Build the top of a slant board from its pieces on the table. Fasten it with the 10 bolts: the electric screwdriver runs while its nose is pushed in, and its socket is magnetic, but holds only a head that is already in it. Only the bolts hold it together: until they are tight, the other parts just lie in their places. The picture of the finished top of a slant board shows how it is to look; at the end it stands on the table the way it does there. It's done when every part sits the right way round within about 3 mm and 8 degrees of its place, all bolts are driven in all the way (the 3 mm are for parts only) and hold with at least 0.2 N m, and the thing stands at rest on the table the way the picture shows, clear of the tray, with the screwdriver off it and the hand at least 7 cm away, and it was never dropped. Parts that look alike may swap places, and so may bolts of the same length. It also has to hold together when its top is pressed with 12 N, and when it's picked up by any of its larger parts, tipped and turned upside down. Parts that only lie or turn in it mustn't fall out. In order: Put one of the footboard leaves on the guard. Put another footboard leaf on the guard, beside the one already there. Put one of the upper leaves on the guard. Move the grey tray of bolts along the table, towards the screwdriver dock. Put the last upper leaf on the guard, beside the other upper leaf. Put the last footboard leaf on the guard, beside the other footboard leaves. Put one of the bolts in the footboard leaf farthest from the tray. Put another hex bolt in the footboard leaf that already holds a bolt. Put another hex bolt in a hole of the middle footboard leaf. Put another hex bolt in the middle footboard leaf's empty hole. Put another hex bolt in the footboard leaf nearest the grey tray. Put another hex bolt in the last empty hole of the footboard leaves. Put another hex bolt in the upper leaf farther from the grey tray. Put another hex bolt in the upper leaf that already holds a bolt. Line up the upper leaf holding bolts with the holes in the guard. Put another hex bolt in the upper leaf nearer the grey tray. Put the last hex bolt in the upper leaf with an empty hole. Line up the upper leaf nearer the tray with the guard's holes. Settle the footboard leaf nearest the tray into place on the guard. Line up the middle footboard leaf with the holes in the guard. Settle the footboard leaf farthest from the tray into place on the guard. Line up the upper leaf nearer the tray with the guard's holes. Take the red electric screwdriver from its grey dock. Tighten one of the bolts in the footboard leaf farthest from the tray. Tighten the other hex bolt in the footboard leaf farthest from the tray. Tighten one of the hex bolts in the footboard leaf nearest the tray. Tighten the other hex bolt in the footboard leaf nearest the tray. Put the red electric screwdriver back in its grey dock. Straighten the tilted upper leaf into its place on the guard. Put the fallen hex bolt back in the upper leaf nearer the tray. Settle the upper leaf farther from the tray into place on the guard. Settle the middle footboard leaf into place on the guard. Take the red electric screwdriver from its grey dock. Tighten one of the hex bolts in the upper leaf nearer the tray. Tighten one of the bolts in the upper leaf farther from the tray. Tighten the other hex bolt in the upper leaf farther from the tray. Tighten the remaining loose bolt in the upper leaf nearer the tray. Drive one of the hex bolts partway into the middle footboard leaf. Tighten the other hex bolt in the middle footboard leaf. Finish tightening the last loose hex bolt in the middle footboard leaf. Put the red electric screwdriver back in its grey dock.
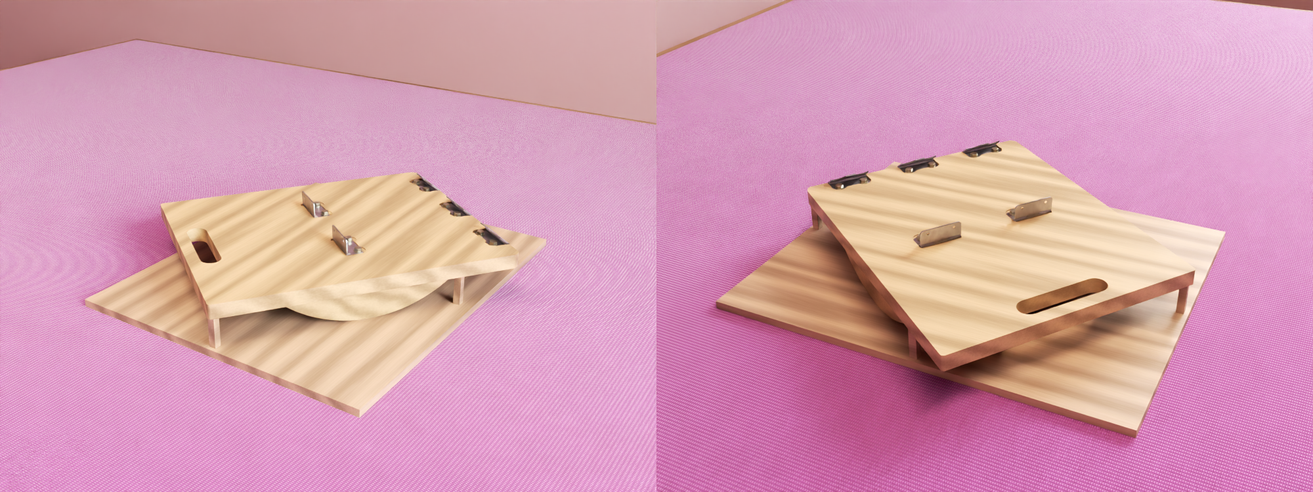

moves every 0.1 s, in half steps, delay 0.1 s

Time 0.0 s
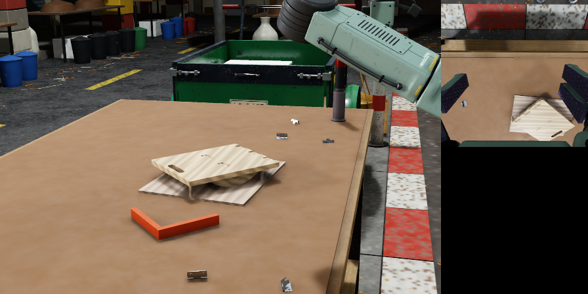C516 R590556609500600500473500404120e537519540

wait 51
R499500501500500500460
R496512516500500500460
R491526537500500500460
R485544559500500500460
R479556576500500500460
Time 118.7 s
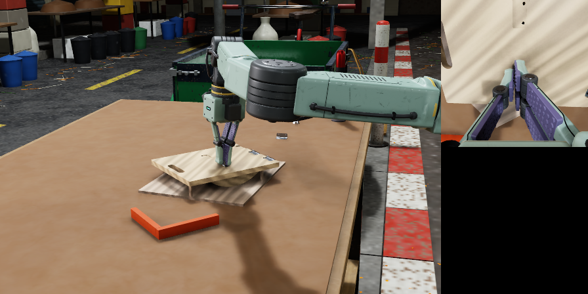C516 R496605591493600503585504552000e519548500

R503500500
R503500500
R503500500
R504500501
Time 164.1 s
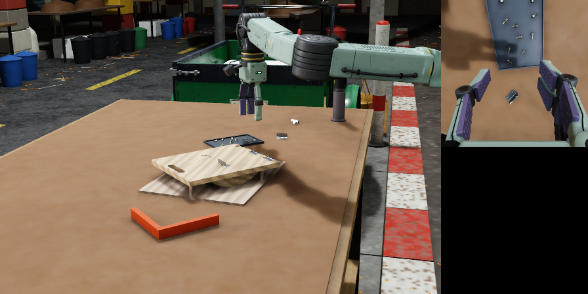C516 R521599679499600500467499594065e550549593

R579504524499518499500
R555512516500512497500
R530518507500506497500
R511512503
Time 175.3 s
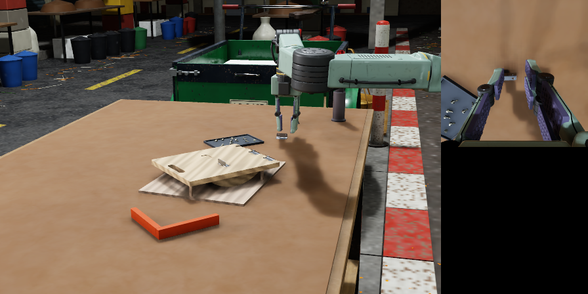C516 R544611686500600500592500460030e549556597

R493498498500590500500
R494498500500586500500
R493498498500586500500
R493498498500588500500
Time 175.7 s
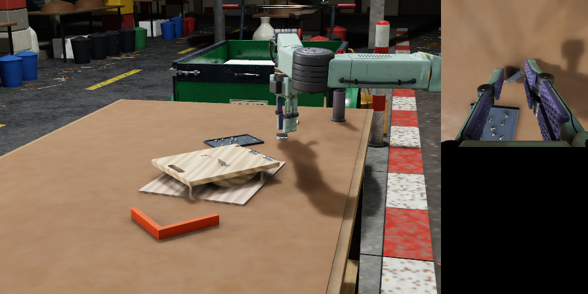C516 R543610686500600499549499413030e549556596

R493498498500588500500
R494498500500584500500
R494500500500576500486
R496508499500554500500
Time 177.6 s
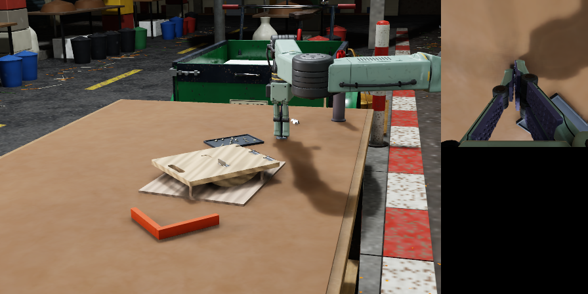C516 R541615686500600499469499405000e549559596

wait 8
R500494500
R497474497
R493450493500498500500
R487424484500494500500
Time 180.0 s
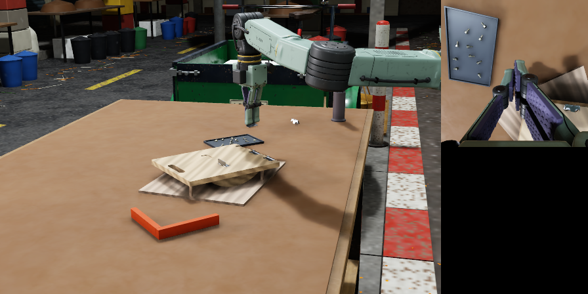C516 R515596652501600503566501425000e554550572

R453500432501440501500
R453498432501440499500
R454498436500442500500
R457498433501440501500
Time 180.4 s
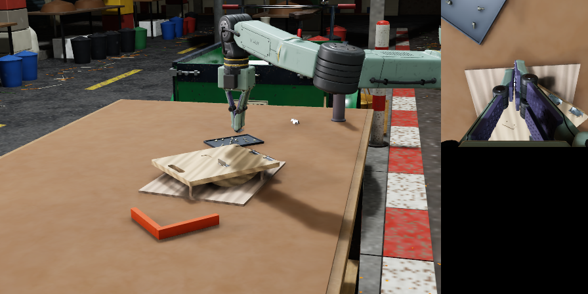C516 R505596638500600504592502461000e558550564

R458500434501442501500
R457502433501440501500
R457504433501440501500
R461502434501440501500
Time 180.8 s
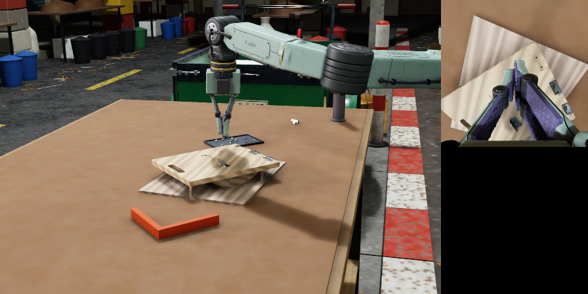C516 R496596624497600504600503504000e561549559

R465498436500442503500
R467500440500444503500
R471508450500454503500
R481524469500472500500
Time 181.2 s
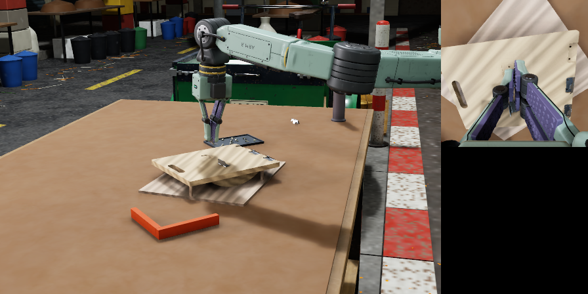C516 R489597611494600504589504544000e563548555

R492530486500488500500
R499520496
R500506500
hold
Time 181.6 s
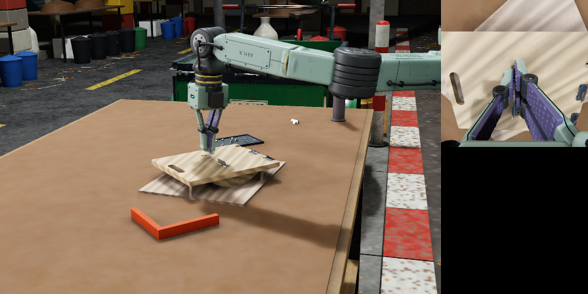C516 R487601608494600503585504552000e564551554

R501500501500500500500
R500500500
hold
hold
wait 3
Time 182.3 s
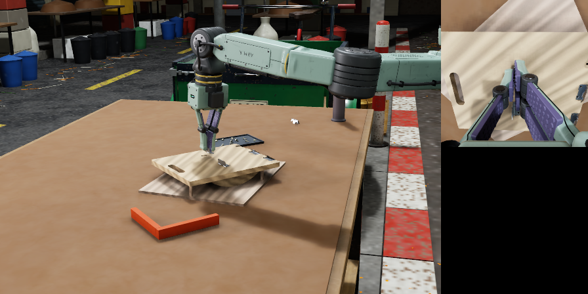C516 R487601608494600503585504552000e564551554

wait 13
R496506499
R493514498
R493516498
R496514499
R499508499
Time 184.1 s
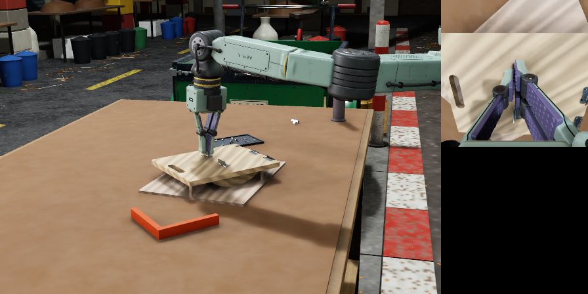C516 R486603608494600503585504552000e563552554

R501504499
R504502499
R504502499
R504502499e501510496
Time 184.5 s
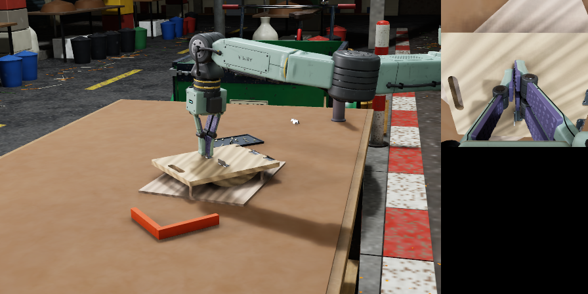C516 R486604607493600503585504552000e563552554

R504502499
R503502500
R503502500
R503502500500500497500
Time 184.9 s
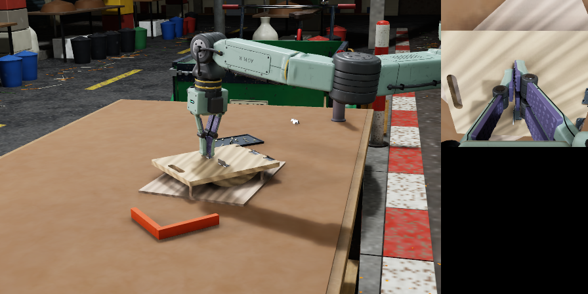C516 R486604607493600503585504552000e563553553

hold
R503502500500500494500
hold
R504504501500500494500
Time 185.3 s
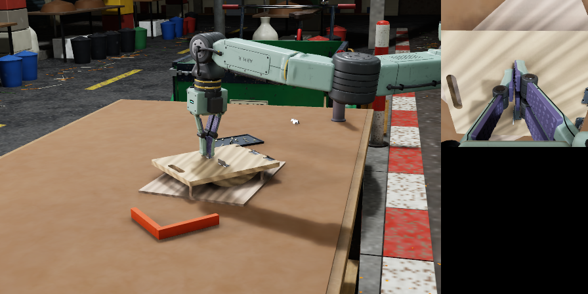C516 R486604607495600503585503552000e563553554

hold
R503504500500500494500
R503504500499500493500
hold
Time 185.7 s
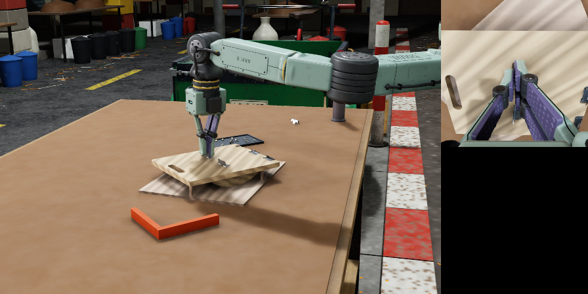C516 R486604607497600503585501552000e562553555

R504504499499500496500
R503504500500500494500
hold
R503504500500500494500
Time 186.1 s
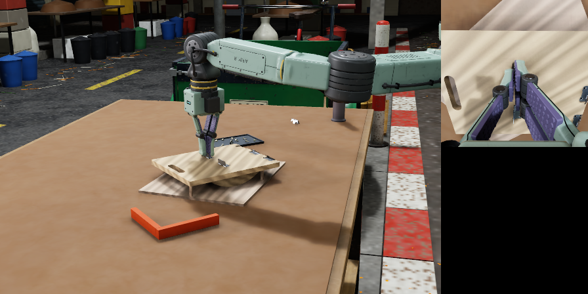C516 R486604607500600503585499552000e561553557

R503504500500500494500
R503504500500500494500
R503504500499500496500
R503502500499500496500
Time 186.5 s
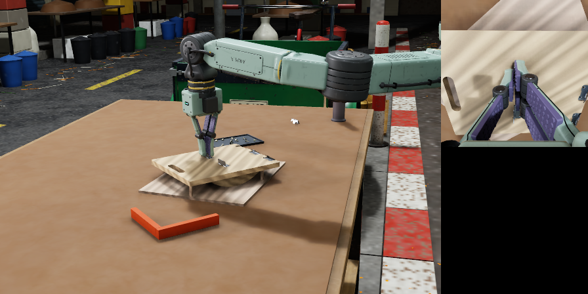C516 R486604607503600503585496552000e561553558

hold
hold
hold
hold
hold
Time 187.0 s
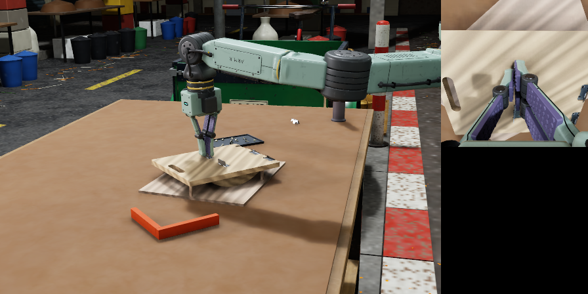C516 R486605607504600503585496552000e560553559

hold
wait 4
R501502501
R501502501500502497514
R501502501501502499504
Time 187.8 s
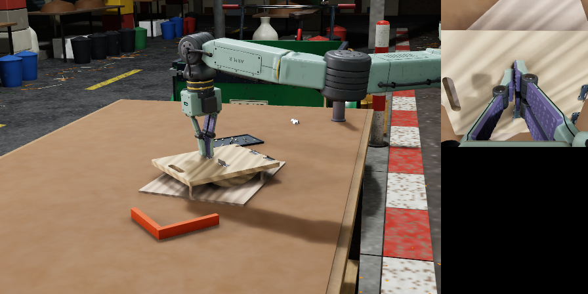C516 R486605607504600503585495552000e560553559

R500500500500500500500
R499494499
R499492501
R499486501
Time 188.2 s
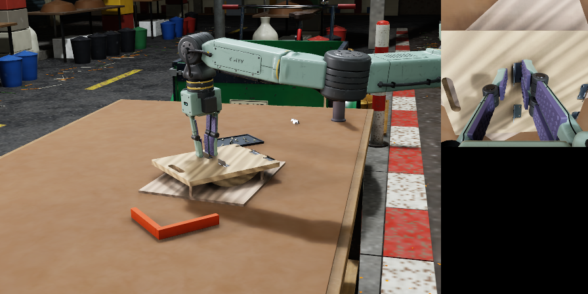C516 R486604607504600503585495552020e560553559

R500482500500500500524
R500478500
R500482500
R500486500
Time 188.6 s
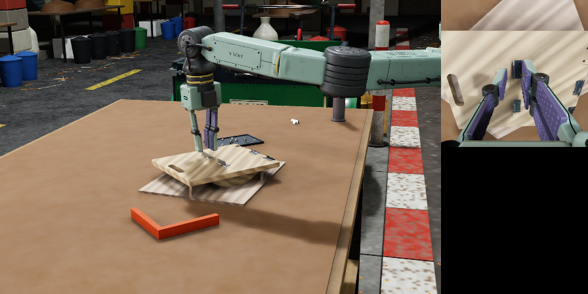C516 R486600608504600503585495552026e560551559

hold
R501498501
hold
hold
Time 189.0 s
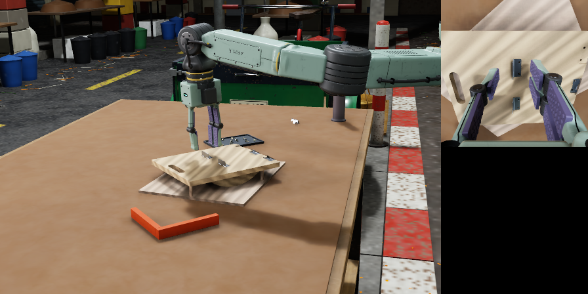C516 R486599608504600503585495552044e560550560

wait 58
R500498500500500500522
R503492509
R510482521
R523482544
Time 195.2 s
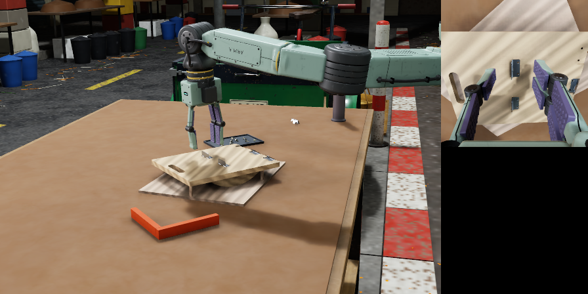C516 R486598609504600503585495552058e560550560

R539490566
R550500583
R554502587499500501500
R555502586
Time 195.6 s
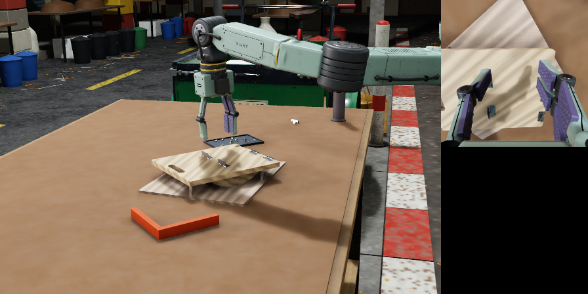C516 R495596623504600502585496552066e559548561

R556500583
R550498585
R546498590
R544498591500500500500
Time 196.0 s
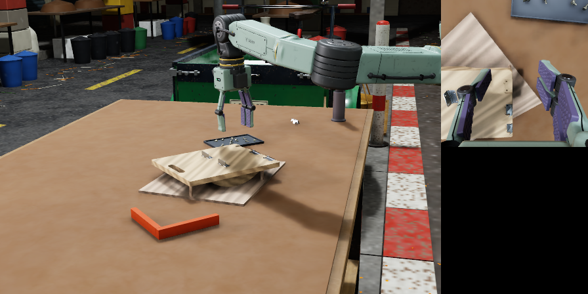C516 R506596641503600502585497552066e557548566

R548498590e482504548
R550498585
R553500586500500500500
R551500590
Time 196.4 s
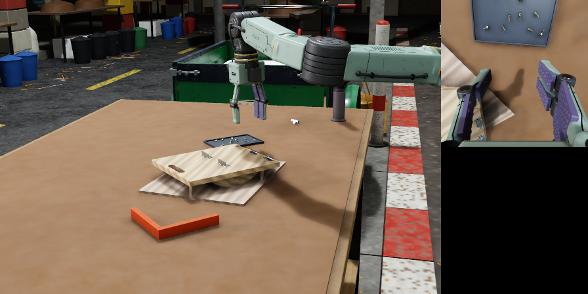C516 R516596660503600501585497552066e553548577

R550502594
R551502593500500503500
R553500588
R553498591
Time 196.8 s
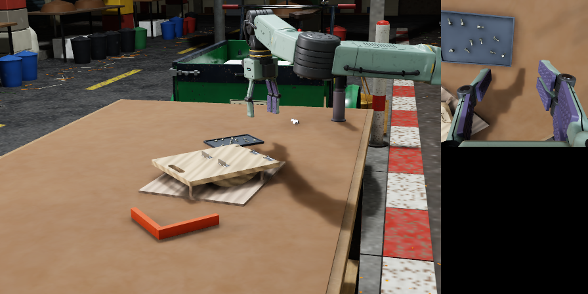C516 R527596679501600501585499552066e550547590

R546498590
R546498590
R548498587
R548500587
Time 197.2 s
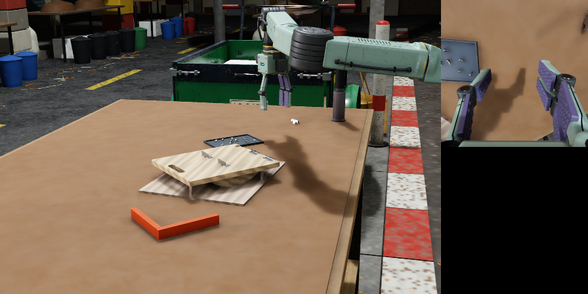C516 R537596698501600501585498552066e549545607

R547500588500500503500e512502584
R548500590
R553500591
R548506587
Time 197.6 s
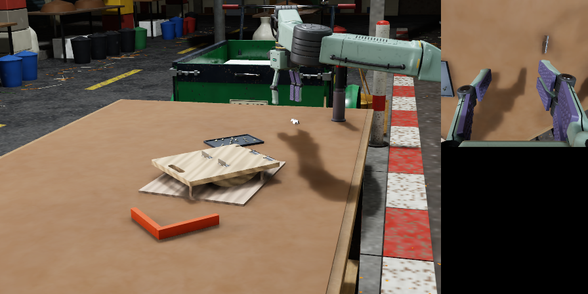C516 R548596717500600500585500552066e552545625

R541512577
R529522553
R514530526
R503524506
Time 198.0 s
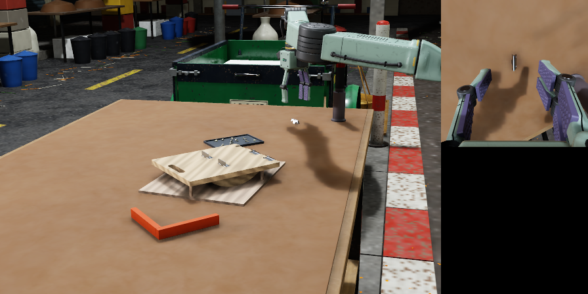C516 R555599731500600500585500552066e557546640

R500512500500500500500
hold
hold
hold
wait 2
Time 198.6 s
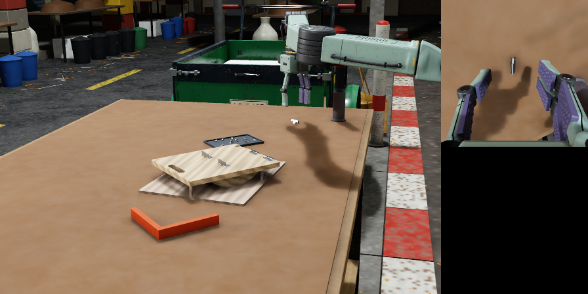C516 R555601731500600500585500552066e557547641

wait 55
R500500500500498500478
R500504500500484500500
R499508499500464500500
R497514497500440500500
R496516496500424500500
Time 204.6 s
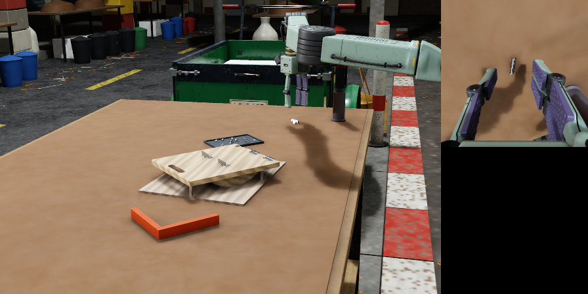C516 R555603731500600500575500567046e557547641

R496518496500414500500
R499516496500412500500
R499516496500414500500e497510497
R500516494500412500500
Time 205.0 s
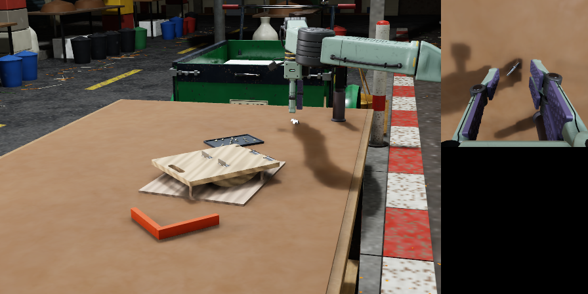C516 R555606730500600500522500597044e557548640

R500518494500414500500
R500518494500416500500
R499516496500434500500
R499510499500452500500
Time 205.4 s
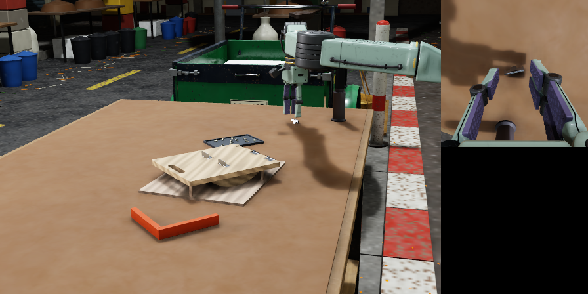C516 R555610729500600500463500593044e556550638

R500506500500474500500
hold
hold
hold
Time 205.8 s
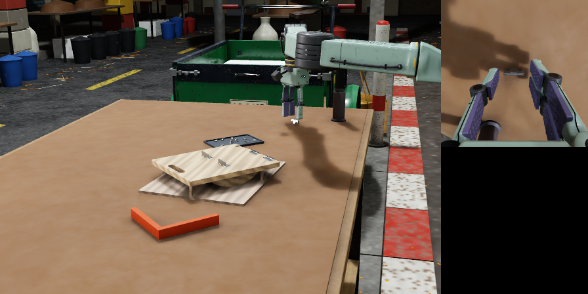C516 R555611729500600500448499586044e556550638

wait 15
R500508500
R499518499500504500500
R500522500
R500520500
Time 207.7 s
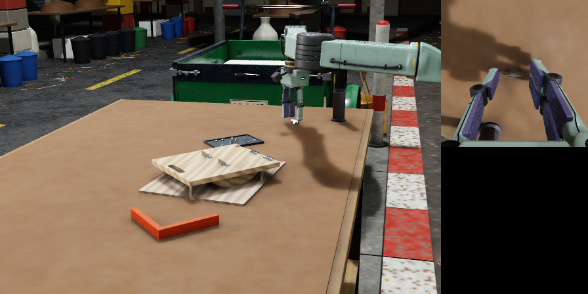C516 R554613729500600500449500586044e556551638

R503514500
hold
R500500500
R497500500500500500482
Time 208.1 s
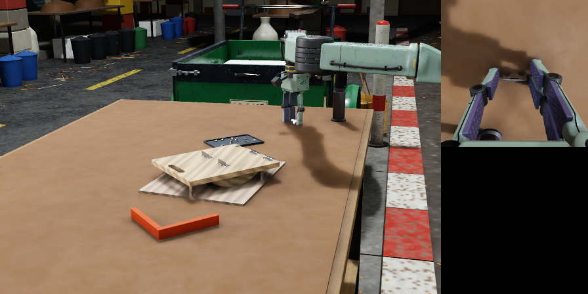C516 R555616729500600500450500587044e556552638

R500500500
hold
hold
hold
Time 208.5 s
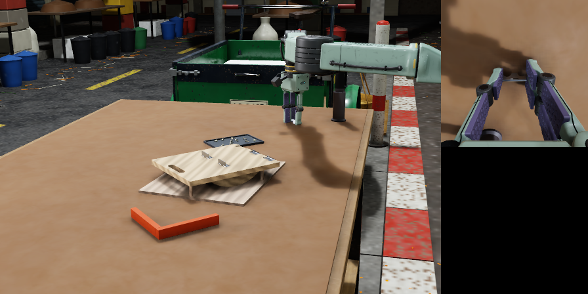C516 R555616729500600500450500587032e556552638

hold
R500500500500500500492
hold
hold
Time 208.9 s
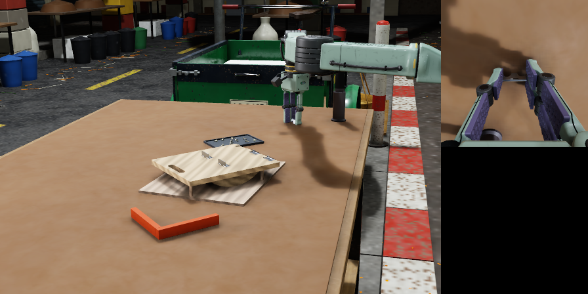C516 R555616729500600500450500587032e556552638

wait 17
R499494499
R497476497
R494452491
R492428483499500501500
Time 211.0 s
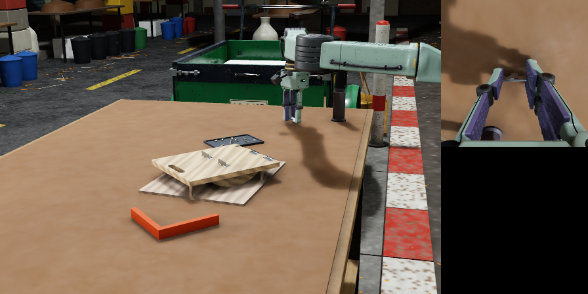C516 R554612728500600500450500587032e556551638

R485420470497500503500
R471434450494500508500
R458460429491500511500e485474447
R450486417490498513500
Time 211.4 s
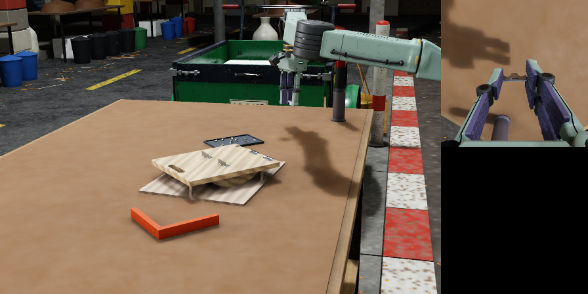C516 R550598720495600498450499587032e554543632

R447496414490498515500
R447500414490500515500
R447498417490500515500
R447496420490500515500
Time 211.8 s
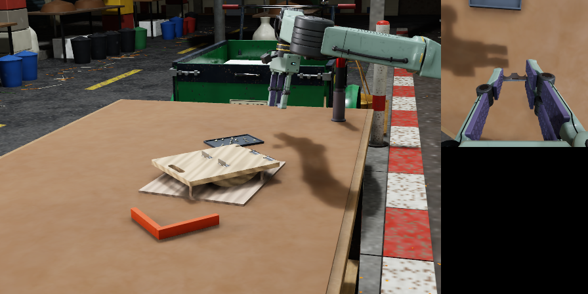C516 R539597702484598492450499586032e551539618

R450496423490500515500
R453496420490498515500
R452496416490498515500
R454496419490500515500
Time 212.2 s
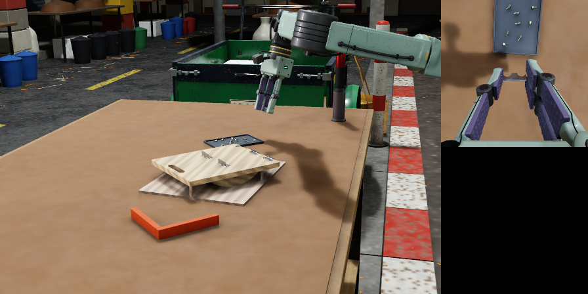C516 R528596685473595485449499586032e551535606

R456496417490500515500
R454494419490500515500
R450494420490498515500
R447496420490498515500
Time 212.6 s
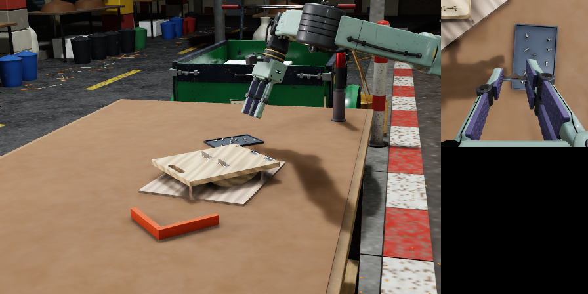C516 R518595668463590479449499586032e552531593

R449496419490500515500
R450496420490500515500
R449496419490500515500
R450496417490498515500
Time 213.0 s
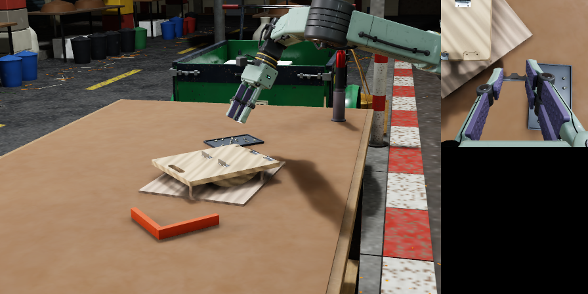C516 R507594650453584472449500586032e555528582

R452496419490498515500
R452494422490500515500
R451496424490500518500
R461504434486500525500
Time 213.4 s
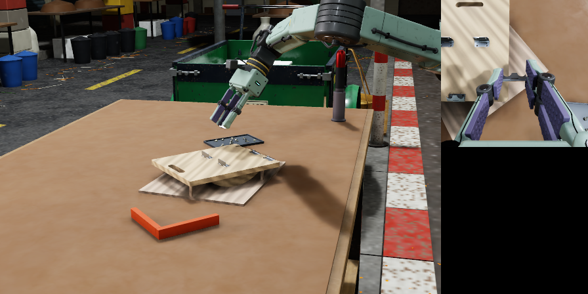C516 R497593633444576466448500586032e559526572

R471512447478500535500
R489522472473500543500
R502530490468500551500
R507532504467500552500
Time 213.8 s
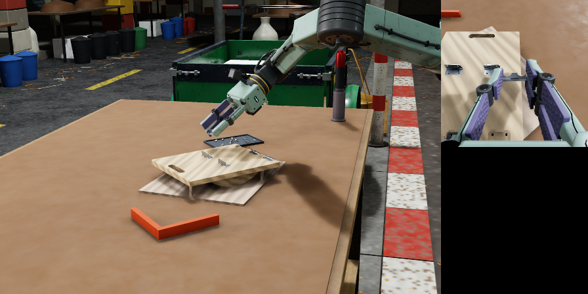C516 R492596624427552456448500586032e559526571

R507532507468500551500
R506526506475500544500
R506520503483500531500
R504510501490500515500
